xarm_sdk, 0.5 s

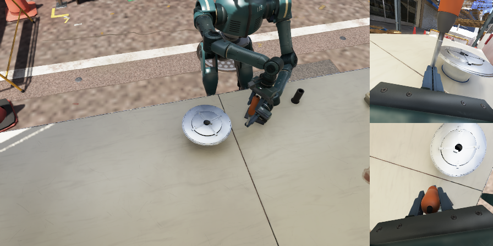R 619 -133 1022, 13 -23 -96, -87 -50 0, 32. L 611 -121 852, 49 -86 -16, -87 -50 0, 1. Base. Camera 1240 -597 1914, -55 13 -83, 22 97 0
right.set_servo_cartesian([618.5, -133.3, 1022.0, 179.9, -15.2, -60.1])
right.set_gripper_position(249)
left.set_servo_cartesian([611.5, -121.5, 852.4, 179.1, -80.8, -59.1])
left.set_gripper_position(6)
base.move(0.0, 0.0, 0.0)

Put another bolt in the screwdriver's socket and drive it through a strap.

right.set_servo_cartesian([618.2, -132.9, 1022.9, 180.1, -15.0, -60.1])
right.set_gripper_position(2)
left.set_servo_cartesian([611.5, -121.5, 852.4, 179.2, -80.9, -59.2])
left.set_gripper_position(76)
